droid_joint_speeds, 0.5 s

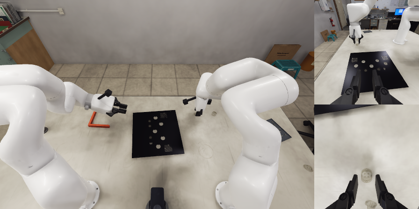R joints 48 24 -40 126 25 38 -97, 533 -260 46, 0 -1 -100, 100 -4 0, 39. L joints 39 7 -52 139 71 86 35, 435 191 185, 0 -94 -34, -100 0 0, 25. Camera -82 0 806, 66 0 -75, 0 -100 0

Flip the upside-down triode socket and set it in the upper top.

[-0.04, 0.05, 0.06, 0.01, 0.06, -0.05, -0.04, 0.57, 0.00, 0.00, 0.00, 0.00, 0.00, 0.00, 0.00, 0.72]
